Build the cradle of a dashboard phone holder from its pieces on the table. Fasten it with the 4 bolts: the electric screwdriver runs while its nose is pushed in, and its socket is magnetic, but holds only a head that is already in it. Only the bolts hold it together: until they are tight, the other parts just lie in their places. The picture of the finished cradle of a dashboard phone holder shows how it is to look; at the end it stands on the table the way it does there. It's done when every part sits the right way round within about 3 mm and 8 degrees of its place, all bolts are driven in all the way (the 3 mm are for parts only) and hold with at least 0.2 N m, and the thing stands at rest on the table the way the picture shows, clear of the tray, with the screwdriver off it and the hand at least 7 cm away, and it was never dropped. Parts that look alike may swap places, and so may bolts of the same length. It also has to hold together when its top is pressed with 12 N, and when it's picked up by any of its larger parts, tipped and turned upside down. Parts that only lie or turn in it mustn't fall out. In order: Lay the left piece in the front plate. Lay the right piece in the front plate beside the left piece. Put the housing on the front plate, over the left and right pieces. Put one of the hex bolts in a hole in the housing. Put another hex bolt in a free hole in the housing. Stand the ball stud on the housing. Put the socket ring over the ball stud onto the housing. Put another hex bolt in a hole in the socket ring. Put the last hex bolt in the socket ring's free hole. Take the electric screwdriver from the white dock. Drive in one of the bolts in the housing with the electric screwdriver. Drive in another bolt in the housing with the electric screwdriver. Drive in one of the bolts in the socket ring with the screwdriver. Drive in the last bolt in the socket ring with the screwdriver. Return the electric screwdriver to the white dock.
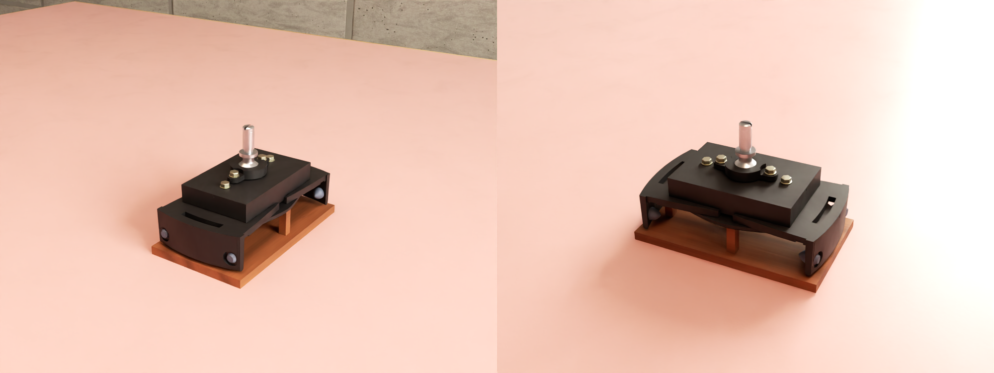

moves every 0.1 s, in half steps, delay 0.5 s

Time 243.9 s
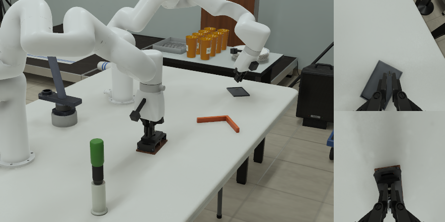C523 R483685643498600501413498550006e407577588 L582687805473591532578501562010e500588792

hold
hold
hold
hold
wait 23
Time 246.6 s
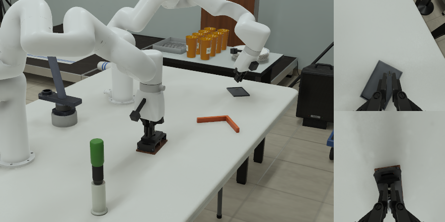C523 R483685643498600501413498550006e407577588 L582687805473591532578501562010e500588792

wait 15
R500500500500500500514
R500500500500500500507
hold
hold
R500498500 L499502502500498500504
R500488500 L497508503500492500500
R500474500 L494518508500486500500
R502460501 L491530511500484500500
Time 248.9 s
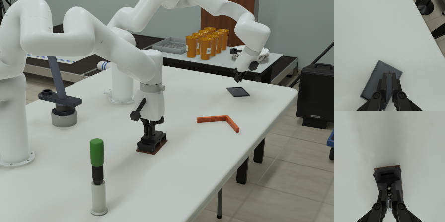C523 R483684643498600501413498550013e407577588 L582687805473591532578501562010e500588792

R500454500 L491536511500484500497
R500460500 L495538506
R498474499 L499528502500496500500
L501512498500500500507
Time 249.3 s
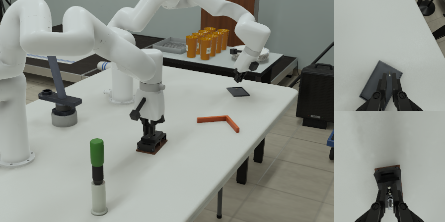C523 R483683643498600501413498550013e407576588 L582688806472591531576501565014e501589792

hold
hold
R500500500
hold
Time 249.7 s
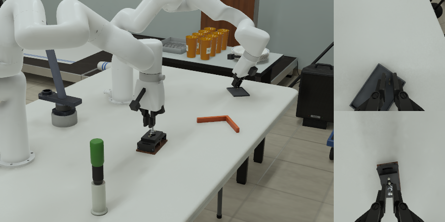C523 R483675643498600501413498550013e402573589 L580695807469591528570501571012e502592794

hold
hold
hold
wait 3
L500502500
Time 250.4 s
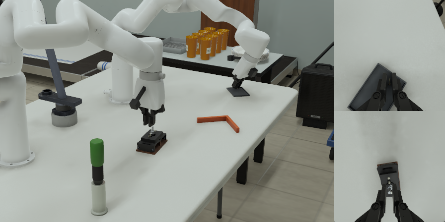C523 R483674643498600501413498550013e402573589 L580696807469591528570501571011e503593794

hold
hold
L503502500
hold
L500502500
L499502502500500500489
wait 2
L498502499
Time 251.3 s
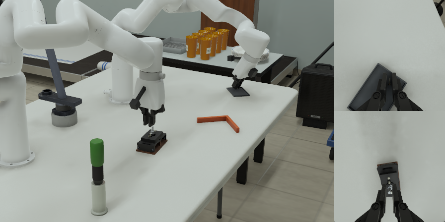C523 R483674643498600501413498550013e402573589 L581696807469591528570501571011e503594794

hold
hold
hold
hold
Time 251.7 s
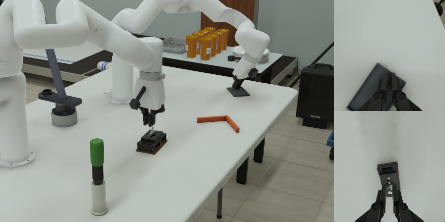C523 R483674643498600501413498550013e402573589 L581696807469591528570501571007e503593794

hold
hold
hold
Le492526543
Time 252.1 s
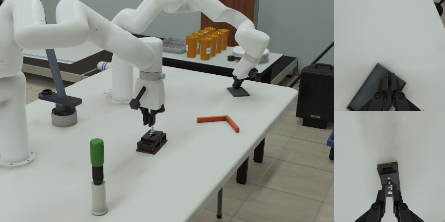C523 R483674643498600501413498550013e402573589 L581696807469591528570501571006e503593794

hold
L499498504
L501498496
L501498493
L502498488
R500500500 L501500483
L501500483
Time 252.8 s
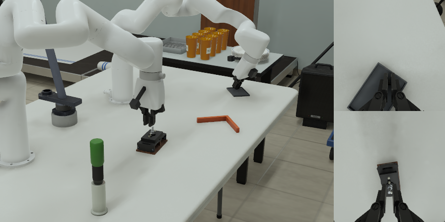C523 R483674643498600501413498550013e402573589 L580696807469591529570501571006e502596800

L501500483
L502498488
hold
hold
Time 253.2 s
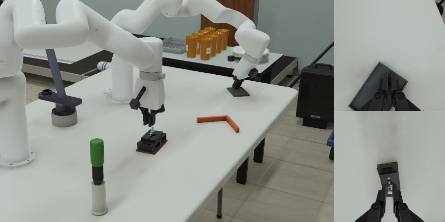C523 R483674643498600501413498550013e402573589 L581696806469591528570502571006e502596799

L500500500
hold
L500500500500500500515
L500500500500500500505
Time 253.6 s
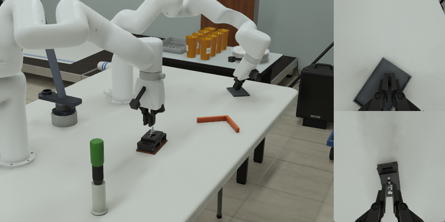C523 R483674643498600501413498550013e402573589 L581696803469591529570501571006e503596799

hold
hold
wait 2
R500500500500500500540
R498496490500500500540 L500492500498500499500
